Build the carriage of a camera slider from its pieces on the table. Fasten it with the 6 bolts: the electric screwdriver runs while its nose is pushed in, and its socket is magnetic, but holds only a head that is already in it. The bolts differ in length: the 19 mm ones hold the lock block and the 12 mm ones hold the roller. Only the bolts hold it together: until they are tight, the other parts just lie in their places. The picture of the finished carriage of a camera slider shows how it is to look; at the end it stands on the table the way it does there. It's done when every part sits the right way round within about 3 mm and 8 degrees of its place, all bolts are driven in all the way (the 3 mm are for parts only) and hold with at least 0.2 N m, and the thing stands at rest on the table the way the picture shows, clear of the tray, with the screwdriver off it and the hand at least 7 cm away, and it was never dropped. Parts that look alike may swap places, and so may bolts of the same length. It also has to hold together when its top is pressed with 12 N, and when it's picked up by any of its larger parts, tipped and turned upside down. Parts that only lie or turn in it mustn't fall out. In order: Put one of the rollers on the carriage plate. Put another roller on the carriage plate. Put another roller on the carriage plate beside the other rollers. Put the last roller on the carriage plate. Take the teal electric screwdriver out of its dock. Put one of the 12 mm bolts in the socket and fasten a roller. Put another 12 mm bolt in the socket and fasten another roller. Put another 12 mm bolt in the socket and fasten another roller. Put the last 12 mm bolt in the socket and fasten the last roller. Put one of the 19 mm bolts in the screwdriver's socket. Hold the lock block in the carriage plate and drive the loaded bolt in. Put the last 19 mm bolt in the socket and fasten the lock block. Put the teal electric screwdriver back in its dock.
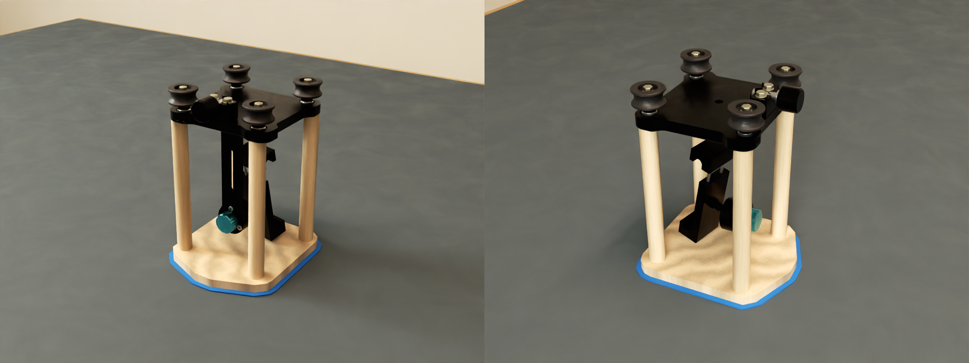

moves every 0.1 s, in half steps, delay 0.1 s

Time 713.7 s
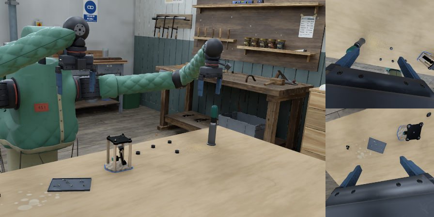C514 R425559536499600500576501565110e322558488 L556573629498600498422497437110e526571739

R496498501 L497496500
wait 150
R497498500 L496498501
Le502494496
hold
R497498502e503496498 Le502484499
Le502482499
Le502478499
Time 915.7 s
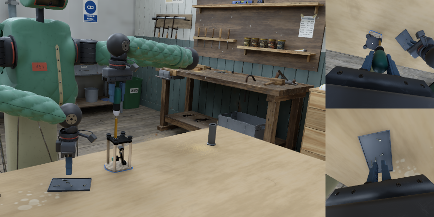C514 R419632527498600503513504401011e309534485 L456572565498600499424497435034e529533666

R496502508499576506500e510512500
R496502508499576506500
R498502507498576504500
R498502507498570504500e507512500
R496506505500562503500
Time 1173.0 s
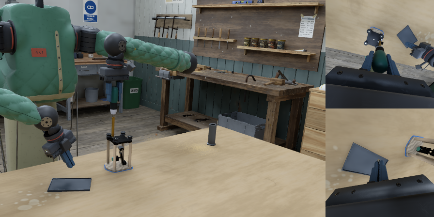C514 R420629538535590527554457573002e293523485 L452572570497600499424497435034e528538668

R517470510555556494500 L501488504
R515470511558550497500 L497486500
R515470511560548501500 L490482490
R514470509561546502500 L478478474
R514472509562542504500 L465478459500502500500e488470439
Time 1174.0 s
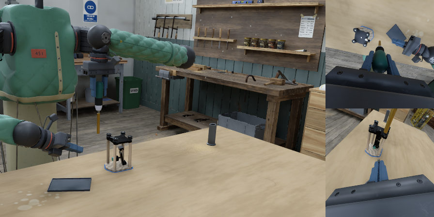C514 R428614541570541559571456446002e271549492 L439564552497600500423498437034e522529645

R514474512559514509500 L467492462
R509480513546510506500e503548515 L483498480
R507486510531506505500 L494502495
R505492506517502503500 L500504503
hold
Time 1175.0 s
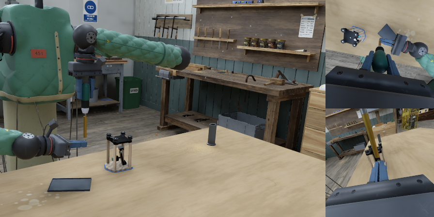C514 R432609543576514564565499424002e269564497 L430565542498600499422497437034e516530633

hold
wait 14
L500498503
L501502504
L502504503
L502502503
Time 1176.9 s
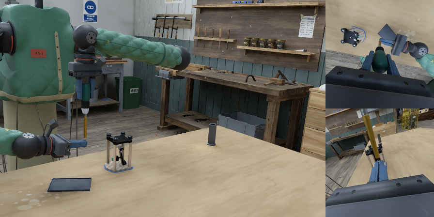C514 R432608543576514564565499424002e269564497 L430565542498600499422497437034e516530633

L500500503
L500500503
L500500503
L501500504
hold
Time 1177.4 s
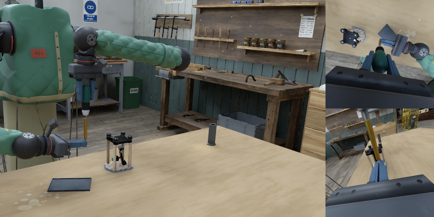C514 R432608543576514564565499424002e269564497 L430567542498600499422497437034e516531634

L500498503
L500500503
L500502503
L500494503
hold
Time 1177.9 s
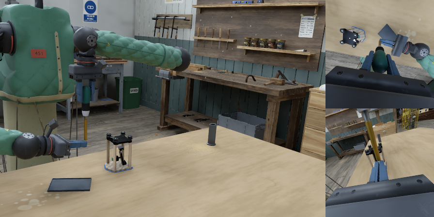C514 R432609543576514564565499424002e269564497 L431568542497600499422497437034e516531634

hold
hold
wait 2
L501496504
hold
hold
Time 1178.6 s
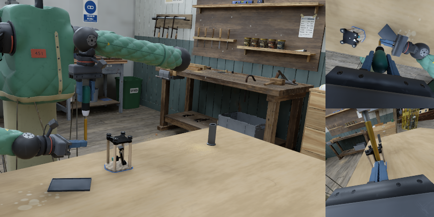C514 R432608543576514564565499424002e269564497 L431568542497600499422497437034e516531634

L501498504
L500500507
L498498507
L495496504
L496496498
L500498497501506502500
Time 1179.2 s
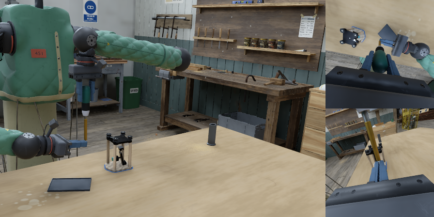C514 R432609543575514564565499424002e269564497 L430568543498600498422497437034e516531634

L504498499501522502500
L508498504500538500500
L506498508498548501500
L503498510499552498500
L498496507500554497500
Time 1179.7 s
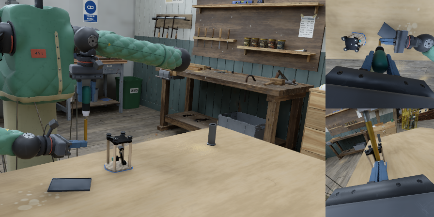C514 R432609543576514564565499424002e269564497 L431568543496600499409496459034e517532634

L494498505500556497500
L494498499502556499500e493496488
L498496497502554499500
L502496499501548502500
L504496502500536500500
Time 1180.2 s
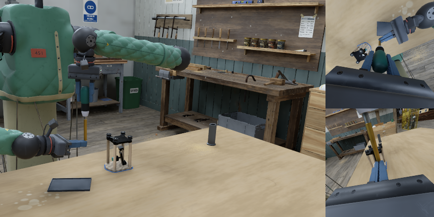C514 R432608543576514564565499424001e269563497 L430568543498600501400497505034e516530633

L504496505500502500500
L500496507499470498500
L498496507499450498500
L498496504500442500500
L500496503500440500500e498504497
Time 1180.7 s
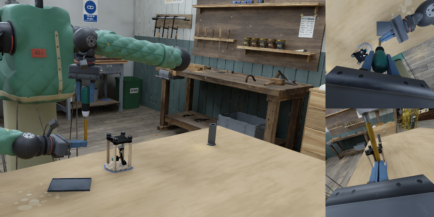C514 R432608543575514564565499424002e269564497 L430568543497600501400497504034e516531633

L500496503500442500500
L500496503500442500500
L500496503501440502500
L500496503501440502500
L501496504498442501500e499504498
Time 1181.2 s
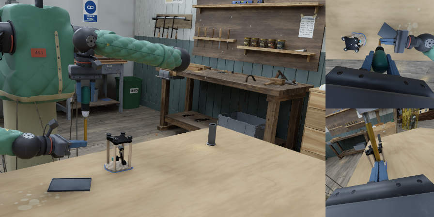C514 R432608543575514564565499424001e269563497 L430568542498600500413498450034e516532633

L501496504498448501500
L501496504500456500500
L500494503500476500500
L500496503500492500500
hold
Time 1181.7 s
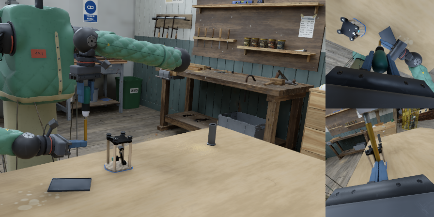C514 R432608543575514564565499424001e269564497 L431568542498600498442498419034e516532634

hold
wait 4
L498494504
hold
L500494503
hold
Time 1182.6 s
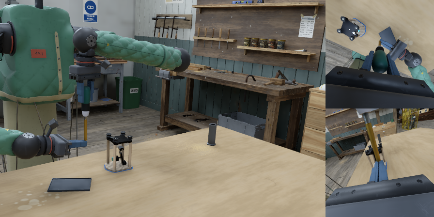C514 R432608543576514564565499424001e269564497 L430568542498600498442498418034e516532633

hold
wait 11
R500498503500500500515
R500498503500500500511
hold
hold
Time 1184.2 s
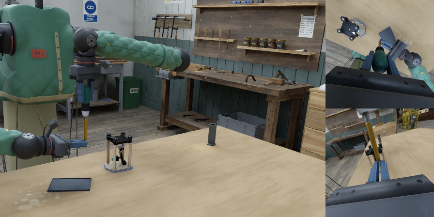C514 R432608543576514564565499424016e269564497 L430568542498600499442498419034e516532633

hold
hold
hold
R498498501
R495498496
R491496494
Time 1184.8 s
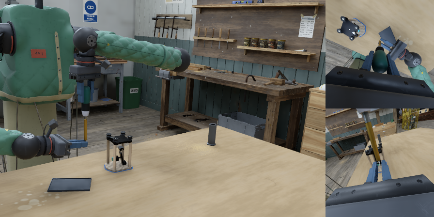C514 R431609543576514564565499424012e269564497 L430568542498600499442498419034e516532633

R486494491
R482492489 L501492504
R477492485 L500490503
R473492480 L500488503
R472492479 L502488509
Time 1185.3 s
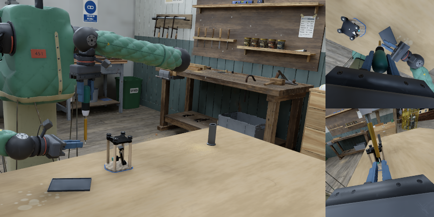C514 R428608540576514564565499424012e264562498 L431568542498600499442498419034e516532633

R475492479 L507488517500502500500
R478492484 L518488531500508500500
R486494491 L531488549500512500500
R493496498e503496498 L541488566498516501500
L554492580498520501500
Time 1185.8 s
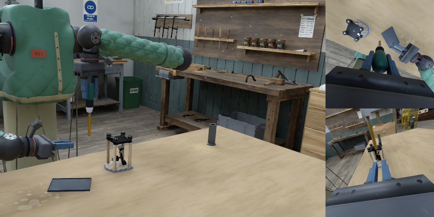C514 R421607534575514564565499424012e258560499 L434565548498600499438498422034e520531640

L559494583500522500500
R500498503 L555498579502522499500
L545498568502518499500e522498578
L531500549500512500500
L520502530500508500500
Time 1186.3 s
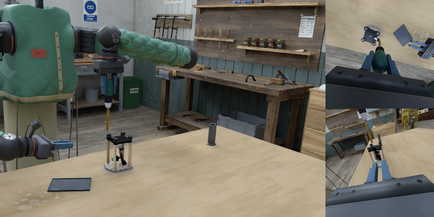C514 R420607534576514564565499424012e258559499 L447565567498600498425497434034e528531664

L511506514
L504506505
hold
L501498504
L501496504
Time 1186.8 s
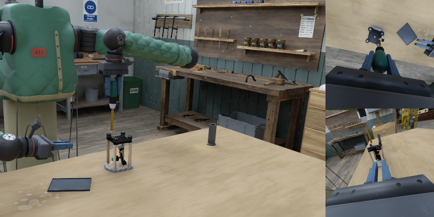C514 R420607534576514564565499424012e258559499 L451567572497600499422497437034e529532670

hold
hold
hold
hold
hold
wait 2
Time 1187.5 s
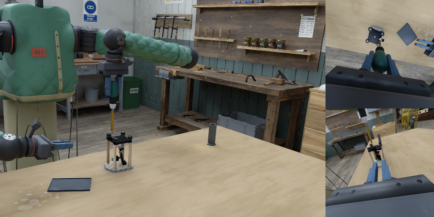C514 R420607534576514564565499424012e258559499 L451567572498600499422497437034e529532670

hold
hold
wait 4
L498498504
L498500504
L498502504
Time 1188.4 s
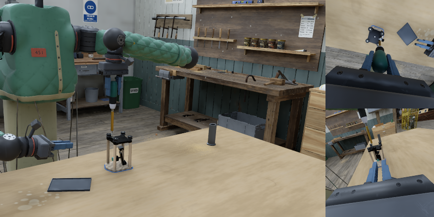C514 R420607534576514564565499424012e258559499 L451567572498600499422497437034e529532670

L499502506
L501502504
L500502503
L500500503
L500500503
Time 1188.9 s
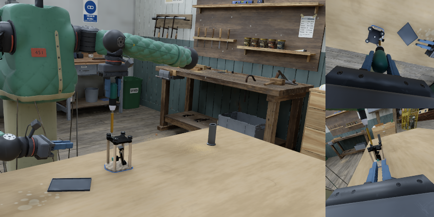C514 R420607534576514564565499424012e258559499 L451569573498600499422497437034e529533670

L500500503
L498502504
hold
L501500504
L501500504
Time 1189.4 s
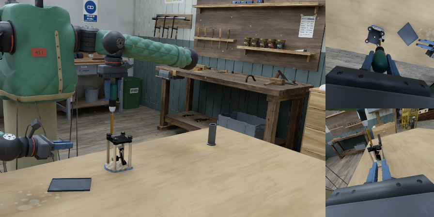C514 R420607534576514564565499424012e258559499 L451570573498600499422497437034e529533670

L500500503
L498500501
L500502503501500502500
hold
L500500503
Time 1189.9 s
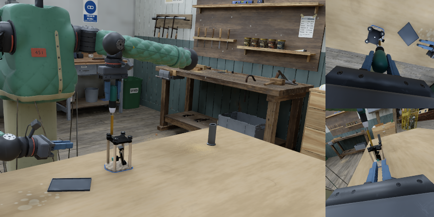C514 R420607534576514564565499424012e258559499 L451572573498600499422497437034e529534670

L500502503
L501502504
L500496503
L498496504
hold
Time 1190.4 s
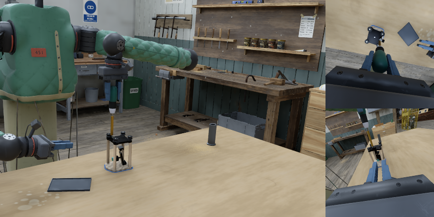C514 R420607534576514564565499424012e258559499 L451572573498600499422497437034e529534670

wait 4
L500496503
hold
L501496502500488503500
L506496501500472503500
L507498502500466500500
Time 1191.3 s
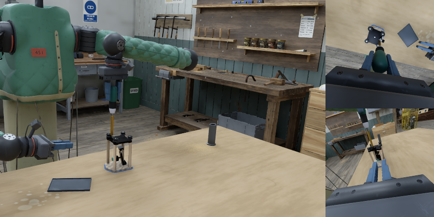C514 R420607534576514564565499424012e258559499 L451572572497600499426497432034e529535670

L502498506500462500500
L499496508499462498500
L496496508499464498500
L494496502500464500500
L496496498501464502500
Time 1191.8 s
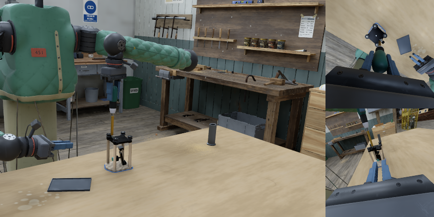C514 R420607534576514564565499424012e258559499 L451572573498600497454497411034e529536672

L500496497501476502500
L504496499
L504496502
L505496506497500500500
L500496507
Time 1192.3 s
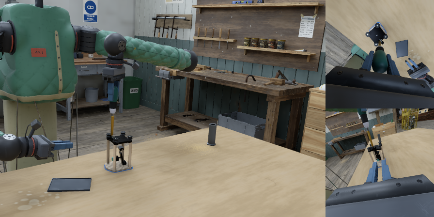C514 R420607534576514564565499424012e258559499 L452572572497600499467498406034e529536671

L498498507
L495498504
L496496501
L499496498500512500500
L502496499500528500500
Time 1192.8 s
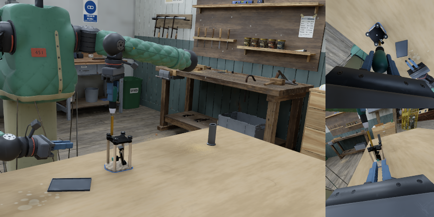C514 R420607534576514564565499424012e258559499 L451572572499600498466498406034e529536671

L504496502498536501500e500498500
L504496505498538501500
L502496506497536500500
L499496506499536498500
L500496503499536498500
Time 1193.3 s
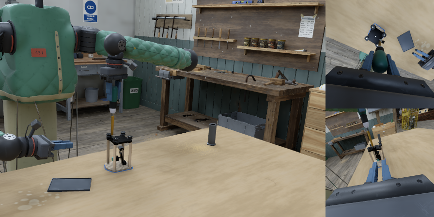C514 R420607534576514564565499424012e258559499 L451572573497600498437497422034e529535671

L500498500502536499500
L501498502502524499500
hold
hold
hold
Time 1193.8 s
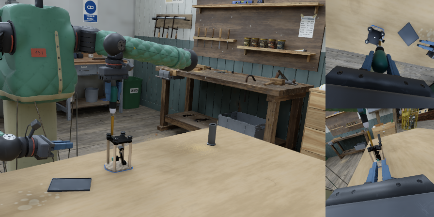C514 R420607534576514564565499424012e258559499 L451572572497600499422497437034e529535671

hold
hold
hold
L500498503
L500500503
L500502503
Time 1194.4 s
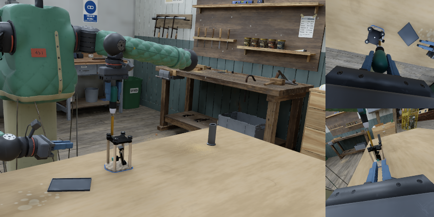C514 R420607534576514564565499424012e258559499 L451572572497600499422497437034e529535671

L500504503
L500506503
L498508501
hold
L500506503
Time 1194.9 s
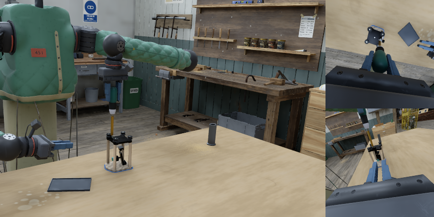C514 R420607534576514564565499424012e258559499 L451573572498600499422498437034e529536670

hold
hold
hold
L498504504
hold
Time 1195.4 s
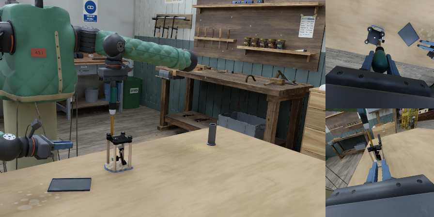C514 R420607534576514564565499424012e258559499 L451573572498600499422498437034e529536670

hold
L500504503
L500506503
hold
hold
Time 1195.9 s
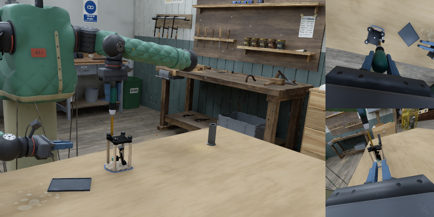C514 R420607534576514564565499424012e258559499 L451573572498600499422498437034e529536670

hold
hold
L500506503
hold
hold
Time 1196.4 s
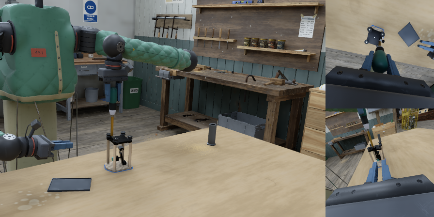C514 R420607534576514564565499424012e258559499 L451574572498600499422498437034e529536670

hold
hold
L501506504
hold
hold
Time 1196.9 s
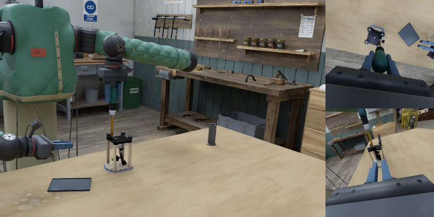C514 R420607534576514564565499424012e258559499 L451574572498600499422497437034e529536670

hold
L500506503
hold
hold
L500504503
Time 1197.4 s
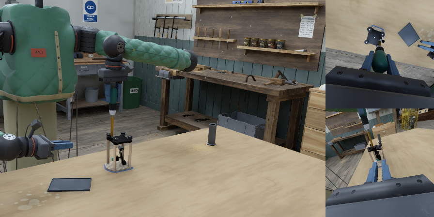C514 R420607534576514564565499424012e258559499 L451574572498600499422498437034e529536670

hold
hold
hold
hold
L500506503
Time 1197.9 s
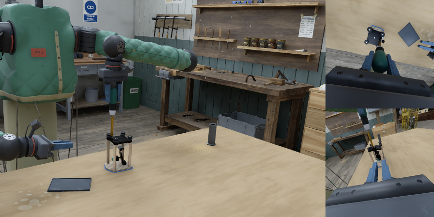C514 R420607534576514564565499424012e258559499 L451574572498600499422498437034e529536670

hold
hold
L498504504
hold
hold
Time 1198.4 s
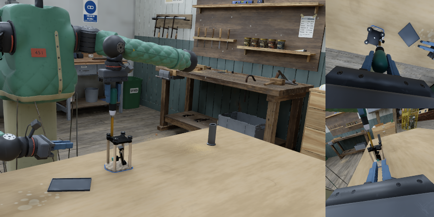C514 R420607534576514564565499424012e258559499 L451574572498600499422498437034e529536670

hold
hold
hold
L499506506
hold
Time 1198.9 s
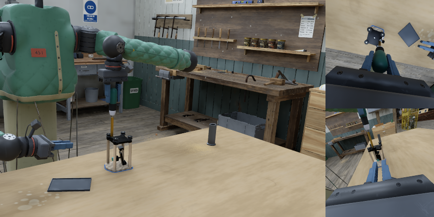C514 R420607534576514564565499424012e258559499 L451574572498600499422498437034e529536670

L500506503
hold
hold
hold
hold
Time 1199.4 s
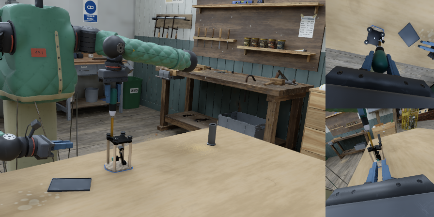C514 R420607534576514564565499424012e258559499 L451574572498600499422498437034e529537670

L498504504
hold
hold
hold
hold
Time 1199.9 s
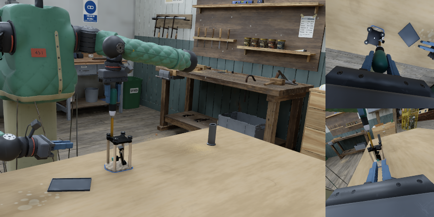C514 R420607534576514564565499424012e258559499 L451575572498600499422498437034e529537670

hold
hold
hold
L500506503
hold
